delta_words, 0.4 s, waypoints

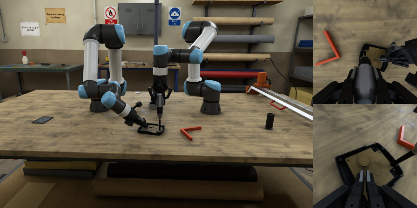R -66 462 1146, 63 67 39, 66 -21 -72, 5. L 23 310 1116, 0 100 1, -100 0 4, 31. Camera 1260, 0 28 96, 100 -1 0

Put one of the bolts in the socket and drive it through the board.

R down 4 tipaway 0 open 3 L down 5 tipnear 1 close 10
